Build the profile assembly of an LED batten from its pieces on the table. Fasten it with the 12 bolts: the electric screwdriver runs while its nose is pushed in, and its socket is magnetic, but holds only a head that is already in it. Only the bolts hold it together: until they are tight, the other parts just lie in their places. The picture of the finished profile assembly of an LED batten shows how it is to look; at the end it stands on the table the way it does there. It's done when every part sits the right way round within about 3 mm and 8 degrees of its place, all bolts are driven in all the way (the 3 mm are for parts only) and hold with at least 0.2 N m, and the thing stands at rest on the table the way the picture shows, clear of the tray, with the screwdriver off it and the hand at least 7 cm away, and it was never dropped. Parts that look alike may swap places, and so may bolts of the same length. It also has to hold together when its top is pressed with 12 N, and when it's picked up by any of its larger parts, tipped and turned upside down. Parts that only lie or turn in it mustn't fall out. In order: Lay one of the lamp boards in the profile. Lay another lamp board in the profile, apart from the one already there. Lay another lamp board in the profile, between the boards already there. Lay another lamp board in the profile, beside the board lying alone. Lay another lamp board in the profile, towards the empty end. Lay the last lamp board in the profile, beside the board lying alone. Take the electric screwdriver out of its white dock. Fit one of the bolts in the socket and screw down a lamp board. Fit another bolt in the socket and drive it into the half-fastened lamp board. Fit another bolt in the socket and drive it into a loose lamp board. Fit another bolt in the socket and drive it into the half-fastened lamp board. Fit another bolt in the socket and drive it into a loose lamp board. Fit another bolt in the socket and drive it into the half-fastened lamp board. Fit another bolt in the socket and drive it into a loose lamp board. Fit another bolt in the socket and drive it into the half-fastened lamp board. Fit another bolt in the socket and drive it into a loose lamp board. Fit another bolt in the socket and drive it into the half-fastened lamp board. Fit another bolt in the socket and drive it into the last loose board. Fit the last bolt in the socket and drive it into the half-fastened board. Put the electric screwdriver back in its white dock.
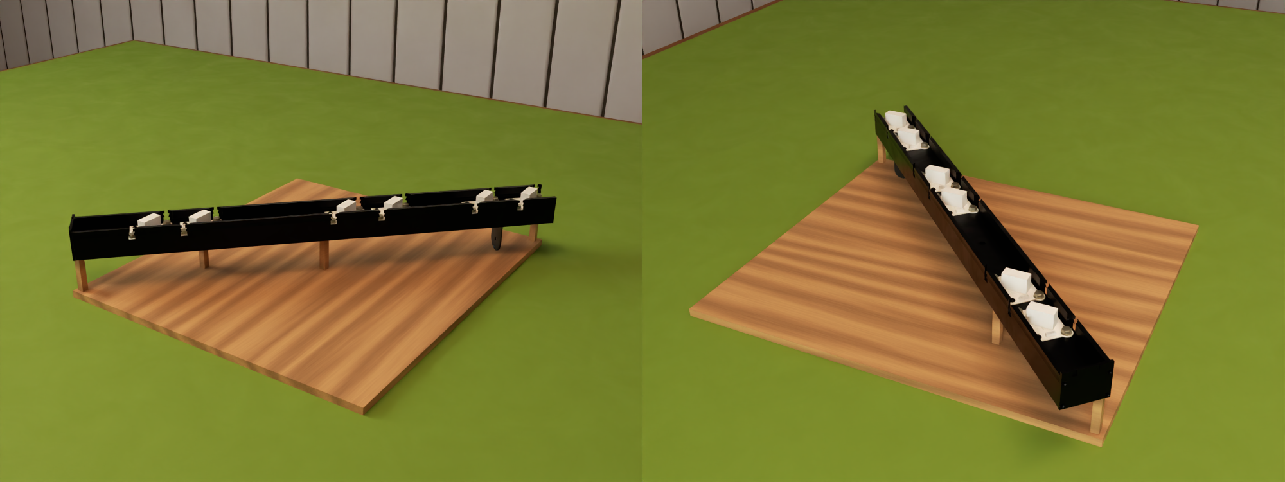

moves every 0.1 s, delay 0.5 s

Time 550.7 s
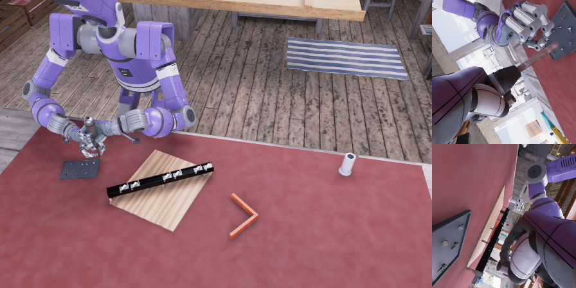C544 R383749488538526411592500540000t518539607i519551608m507544565r490542557e297735577 L380715470433520429571493430000t537435602i520465572m505466571r491470567e465740536

L495502506504509502500
Rt501503499 L497501504502505500500
hold
L500499500m501492485
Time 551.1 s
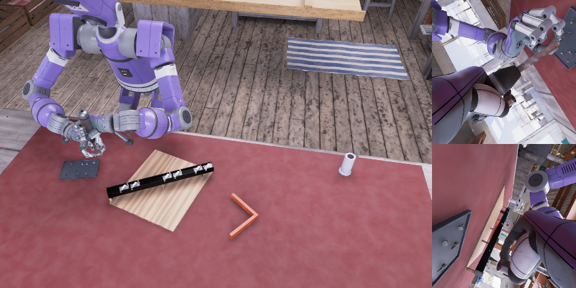C544 R383749488538526411592500540000t518539607i519551608m507544565r490542557e297735577 L374712477417519448551491415000t537435602i520465572m505466571r491470567e462737529

Li502492482r500488483
Lt497492495
hold
hold
